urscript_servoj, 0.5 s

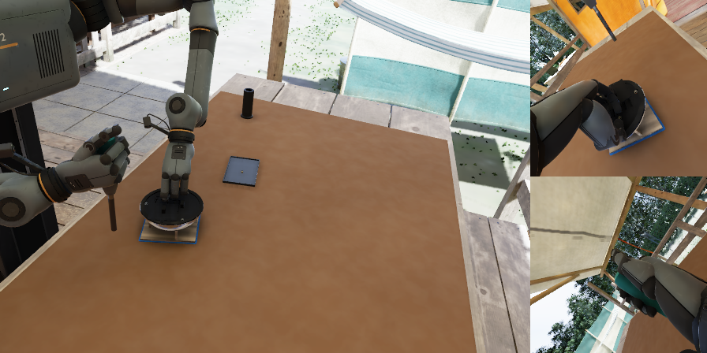R joints 5 58 -31 122 34 24 111, 517 -105 1084, -1 95 32, 98 -4 17, 0, tips 69 94 78, 24 36 85, 6 25 70, -12 22 62. L joints 94 64 -130 113 -21 -3 115, 479 63 824, 0 -8 -100, -57 82 -7, 3, tips 17 -32 108, 25 -60 109, 6 -44 74, -13 -40 65. Torso joints 617. Base. Camera 1046 -616 1478, -35 76 -55, 87 48 10
servoj([0.0957, 1.0078, -0.5402, 2.1313, 0.5910, 0.4106, 1.9432]) # right
rq_move(255) # right
set_thumb([0.069, 0.094, 0.078]) # right
set_index([0.024, 0.036, 0.085]) # right
set_middle([0.006, 0.025, 0.070]) # right
set_ring([-0.012, 0.022, 0.062]) # right
servoj([1.6479, 1.1126, -2.2624, 1.9765, -0.3713, -0.0602, 2.0142]) # left
rq_move(246) # left
set_thumb([0.017, -0.032, 0.108]) # left
set_index([0.025, -0.060, 0.109]) # left
set_middle([0.006, -0.044, 0.074]) # left
set_ring([-0.013, -0.040, 0.065]) # left
set_torso([0.617])
set_base([0.000, 0.000, 0.0000])

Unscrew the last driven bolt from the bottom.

servoj([0.0956, 1.0118, -0.5383, 2.1346, 0.5900, 0.4062, 1.9438]) # right
set_thumb([0.066, 0.095, 0.079]) # right
set_index([0.024, 0.034, 0.079]) # right
set_middle([0.006, 0.026, 0.065]) # right
set_ring([-0.012, 0.024, 0.057]) # right
servoj([1.6745, 1.1215, -2.2728, 1.9869, -0.3655, -0.0455, 2.0126]) # left
set_index([0.025, -0.061, 0.109]) # left
set_middle([0.006, -0.044, 0.075]) # left
set_ring([-0.013, -0.040, 0.066]) # left
set_base([0.000, 0.000, 0.0002])
